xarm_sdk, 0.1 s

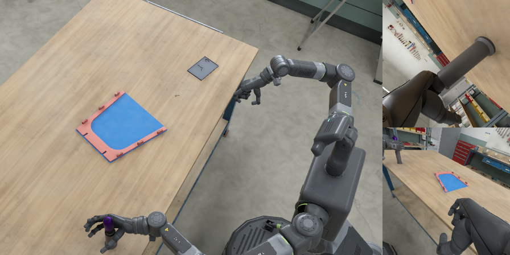R 448 -278 194, -12 32 -94, 94 35 0, 29, tips 16 17 107, 16 77 107, 6 44 74, -10 40 66, -21 39 59. L 690 528 139, 40 91 -11, -89 42 16, 71, tips 20 1 125, 21 -77 128, 4 -93 125, -12 -99 122, -28 -102 103. Base. Camera 299 980 1631, 17 -57 -80, -89 -43 12
right.set_servo_cartesian([448.4, -277.8, 194.3, -179.9, -20.3, 110.7])
right.set_gripper_position(252)
right.move_thumb(15.7, 16.8, 107.1)
right.move_index(16.2, 77.2, 107.4)
right.move_middle(6.4, 43.6, 74.2)
right.move_ring(-10.0, 40.0, 65.6)
right.move_little(-21.1, 38.9, 59.5)
left.set_servo_cartesian([690.3, 528.4, 138.8, 125.4, 78.8, -169.1])
left.set_gripper_position(630)
left.move_thumb(19.6, 1.0, 125.4)
left.move_index(20.9, -77.5, 127.8)
left.move_middle(4.1, -92.8, 124.7)
left.move_ring(-12.0, -99.1, 122.4)
left.move_little(-27.7, -102.3, 103.4)
base.move(0.0, 0.0, 0.0)

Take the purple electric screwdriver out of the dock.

right.set_gripper_position(258)
right.move_thumb(15.7, 17.0, 107.4)
right.move_index(16.0, 76.5, 107.4)
right.move_middle(6.3, 43.8, 73.8)
right.move_ring(-10.0, 40.3, 65.1)
right.move_little(-21.0, 38.6, 59.0)
left.set_servo_cartesian([690.6, 529.2, 138.5, 124.9, 78.8, -169.6])
left.set_gripper_position(0)
left.move_thumb(33.4, -61.7, 105.3)
left.move_index(20.5, -40.5, 69.3)
left.move_middle(5.0, -40.2, 71.6)
left.move_ring(-9.9, -36.4, 72.6)
left.move_little(-21.5, -38.6, 80.7)
base.move(0.1, 0.0, 0.0)
